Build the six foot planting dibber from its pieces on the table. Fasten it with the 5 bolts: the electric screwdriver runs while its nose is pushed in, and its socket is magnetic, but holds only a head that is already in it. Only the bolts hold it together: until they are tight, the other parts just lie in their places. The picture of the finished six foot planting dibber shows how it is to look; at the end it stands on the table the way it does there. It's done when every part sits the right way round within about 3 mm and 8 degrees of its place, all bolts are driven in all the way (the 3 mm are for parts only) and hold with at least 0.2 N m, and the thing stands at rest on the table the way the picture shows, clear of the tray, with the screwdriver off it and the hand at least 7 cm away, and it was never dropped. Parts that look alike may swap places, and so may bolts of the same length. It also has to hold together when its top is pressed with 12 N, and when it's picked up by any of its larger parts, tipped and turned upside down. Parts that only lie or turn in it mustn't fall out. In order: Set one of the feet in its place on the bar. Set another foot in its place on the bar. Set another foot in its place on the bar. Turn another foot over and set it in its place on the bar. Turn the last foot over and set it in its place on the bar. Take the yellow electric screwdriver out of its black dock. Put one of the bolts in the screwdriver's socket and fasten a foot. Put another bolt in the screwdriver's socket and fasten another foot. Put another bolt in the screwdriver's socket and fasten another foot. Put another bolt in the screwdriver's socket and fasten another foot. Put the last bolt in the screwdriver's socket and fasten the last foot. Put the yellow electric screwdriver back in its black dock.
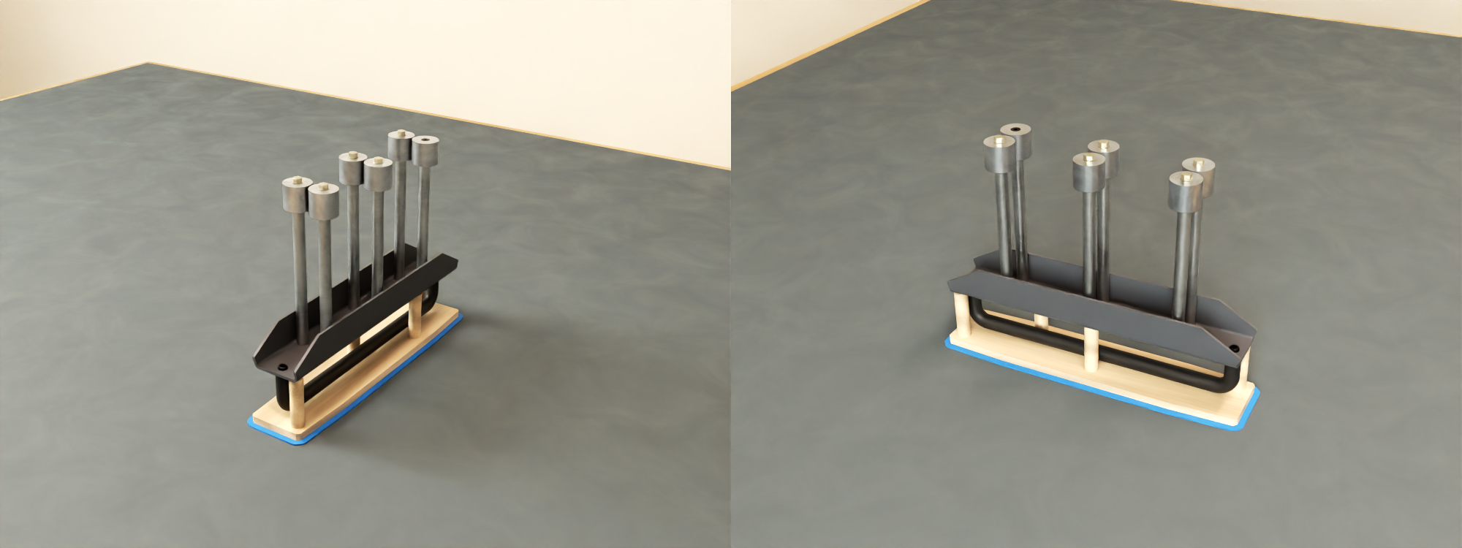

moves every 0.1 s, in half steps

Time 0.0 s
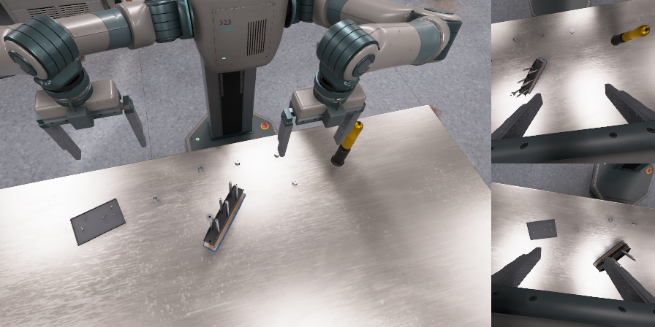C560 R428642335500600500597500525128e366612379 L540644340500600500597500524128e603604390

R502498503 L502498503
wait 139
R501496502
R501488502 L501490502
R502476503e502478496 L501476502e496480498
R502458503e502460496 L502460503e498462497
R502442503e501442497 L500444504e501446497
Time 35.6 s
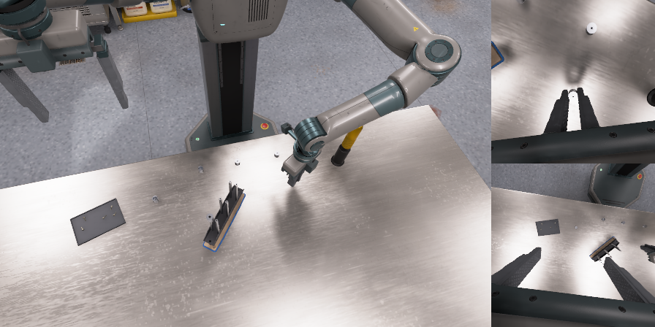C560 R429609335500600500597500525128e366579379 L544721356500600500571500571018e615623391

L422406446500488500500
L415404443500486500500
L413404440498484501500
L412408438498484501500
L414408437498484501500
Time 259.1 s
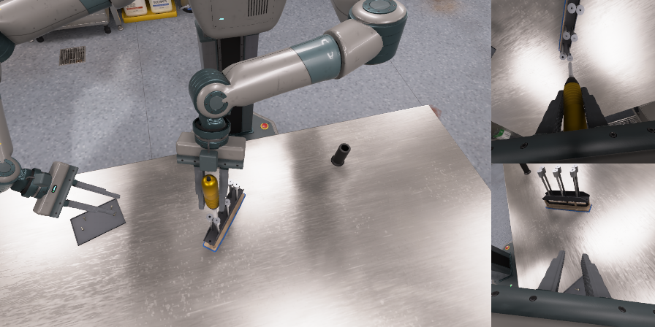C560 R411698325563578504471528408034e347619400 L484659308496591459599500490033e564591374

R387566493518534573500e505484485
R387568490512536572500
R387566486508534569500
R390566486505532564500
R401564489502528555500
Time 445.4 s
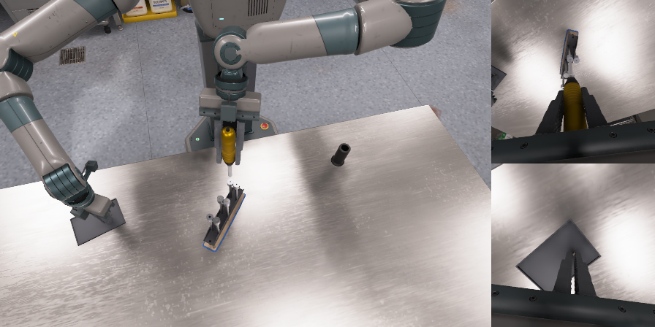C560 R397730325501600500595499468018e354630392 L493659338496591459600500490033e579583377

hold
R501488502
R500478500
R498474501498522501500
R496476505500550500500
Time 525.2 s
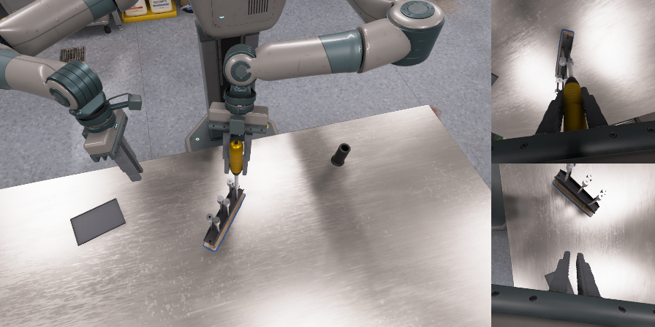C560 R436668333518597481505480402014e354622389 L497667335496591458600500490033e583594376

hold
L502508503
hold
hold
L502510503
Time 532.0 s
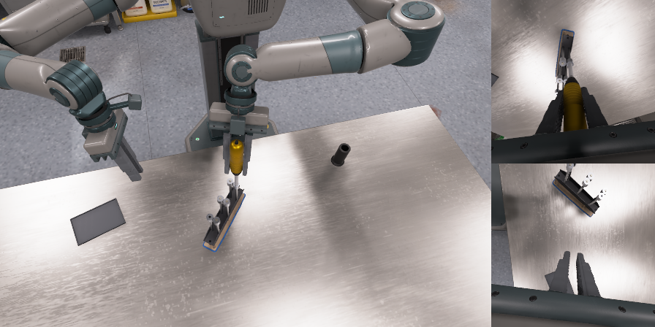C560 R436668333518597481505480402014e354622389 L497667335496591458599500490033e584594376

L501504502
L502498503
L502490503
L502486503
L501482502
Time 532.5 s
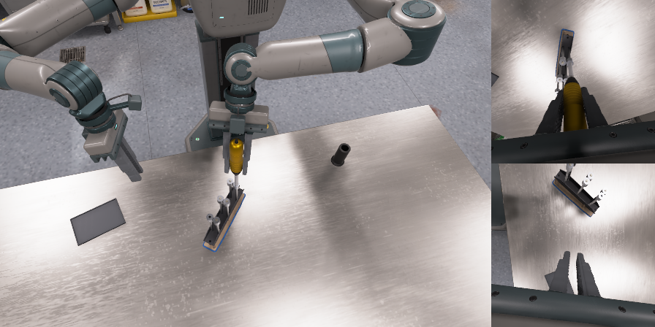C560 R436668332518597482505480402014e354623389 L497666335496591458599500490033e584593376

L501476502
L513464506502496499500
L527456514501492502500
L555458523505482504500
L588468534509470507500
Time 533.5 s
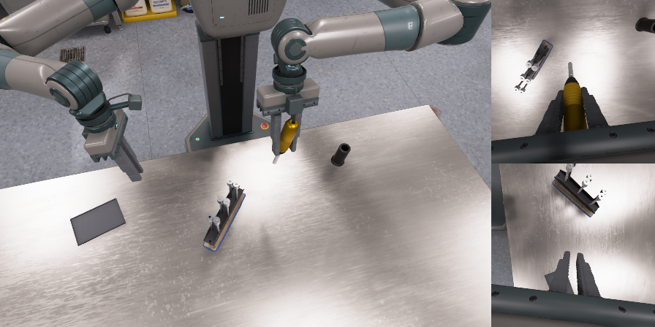C560 R436668333518597481505480402014e354622390 L530658347507595470594504535033e606588386

L642500563514426501500
L641498565513424499500
L641498570511422498500
L638500572509422495500e575496560
L634502574507420491500
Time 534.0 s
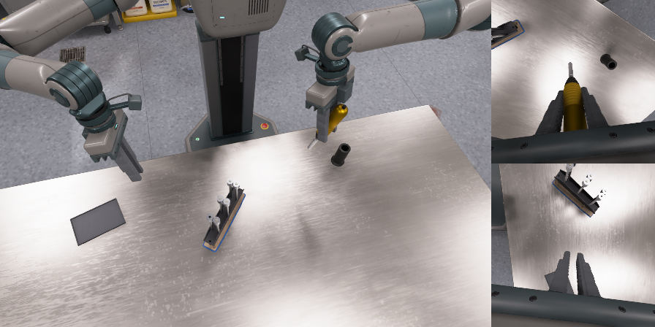C560 R436668333518597482505480402014e354622390 L560658360520597485561500579033e625588398

L626508576506422490500
L617516580502424487500
L611530581501426486500e555514554
L607544579500430484500e549516552
Re502500496 L596564571498434485500e538508540
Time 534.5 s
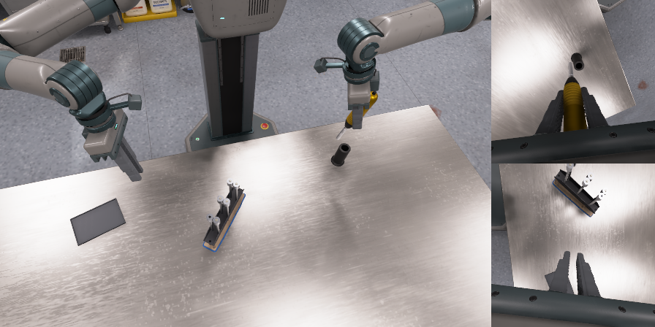C560 R436668333518597481505480402014e354623390 L584665376533595500511496599033e637590410

L577584559497440483500
L549600548495448484500e506540499
L523612535495456484500
L508610521496468489500
L502600511
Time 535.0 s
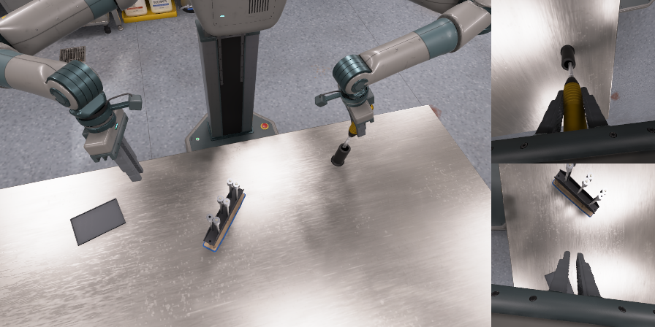C560 R436668332518597481505480402014e354622390 L592687384541591511477499597033e639599410

L499582503
L501564502
L501544502
L501522502
hold
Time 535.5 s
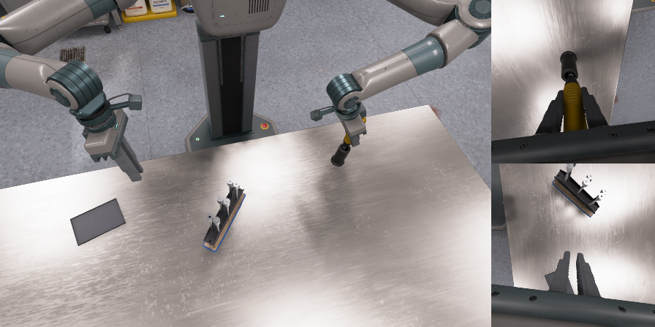C560 R436668333518597481505480402014e354622390 L592698384541591511476500597033e637608409

hold
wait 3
L501500502
L501504502
L501510502
L501512502
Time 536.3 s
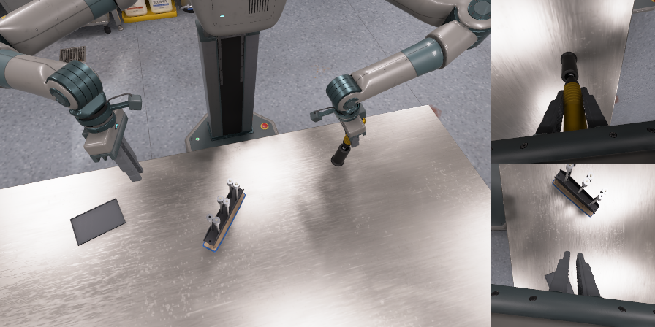C560 R436668333518597481505480402014e354622390 L592699384541591511476499597033e637609409

L502512499e495504496
Re504508495 L502510499
L502508499
L501508502
L501506502e498500497
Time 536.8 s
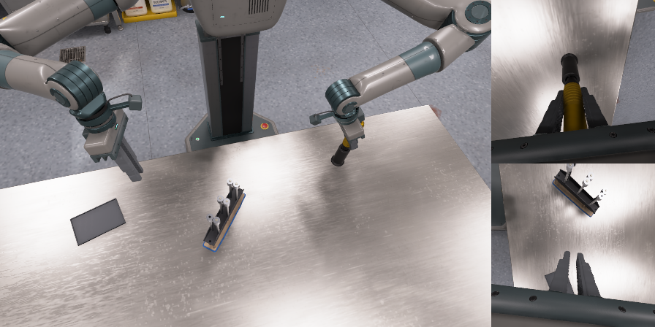C560 R436668333518597481505480402014e354622390 L592702383541591511476499597033e637610409

L501506502
L501506502
hold
hold
hold
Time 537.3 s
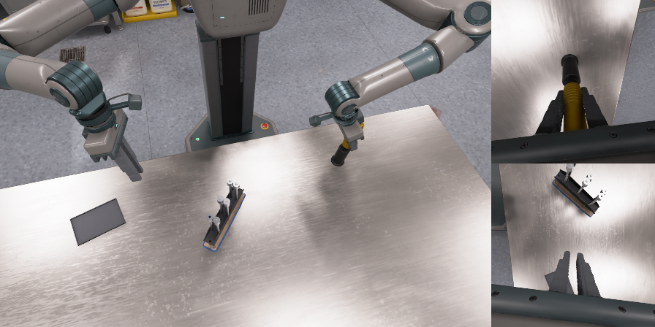C560 R436668333518597481505480402014e354623390 L593704383541591511476500597033e637611408

L499498503
hold
hold
hold
L501498502
L501504502500500500527
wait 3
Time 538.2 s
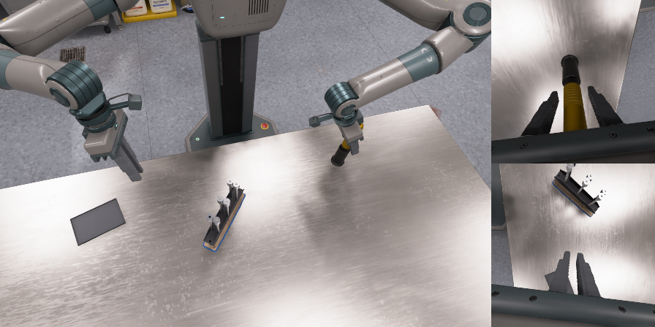C560 R436668333518597481505480402014e354623390 L592704383541591511476499597060e637611408

hold
L486496499
L465492495
L436480487
L417466477
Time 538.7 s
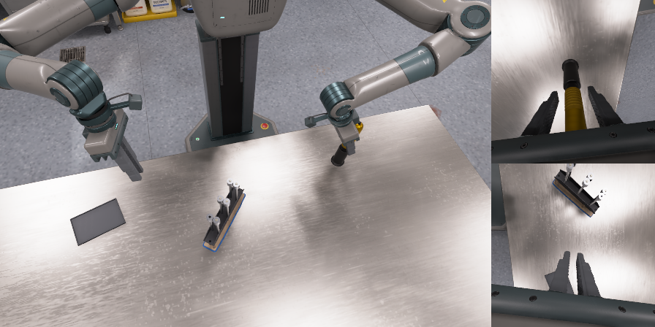C560 R436668333518597481505480402014e354623390 L588704382541591511476500597060e633611405

L410454474
L417448477
L433452484
L447460492e456478465
L466474497
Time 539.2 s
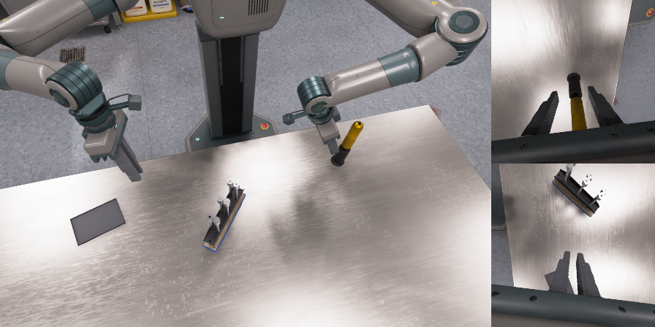C560 R436668333518597481505480402014e354623390 L571694377541591511476500597060e621608394

L482484501
hold
hold
hold
L501500502
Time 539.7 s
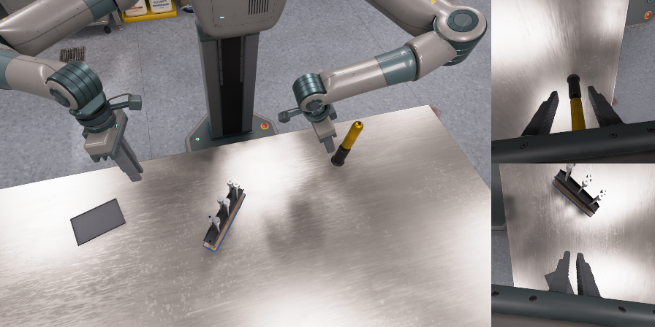C560 R436668333518597481505480402014e354623390 L569692377541591511476499597060e619607392

hold
hold
hold
hold
hold
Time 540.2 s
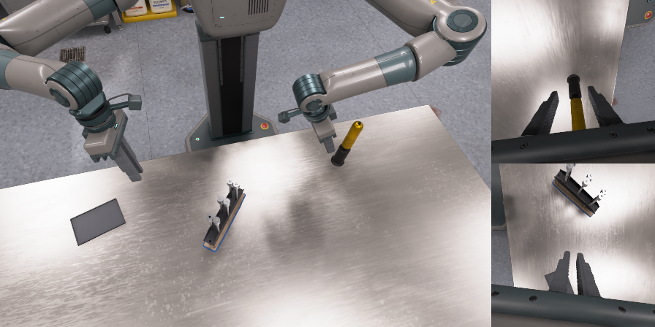C560 R436668333518597481505480402014e354623390 L569692377541591511476499597060e619607392

done
